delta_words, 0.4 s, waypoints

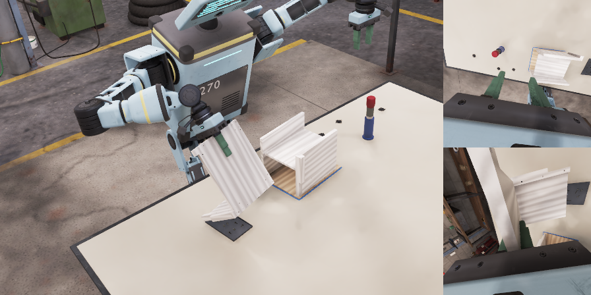R -77 920 1283, 44 82 -37, -61 58 54, 12. L 429 790 1707, 0 100 1, -81 0 -59, 50. Base. Camera 1272, -6 57 82, 100 10 0

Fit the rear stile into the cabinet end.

R right 45 up 35 away 17 tipnear 8 ccw 22 tipright 14 close 12 L left 2 near 3 B500500500
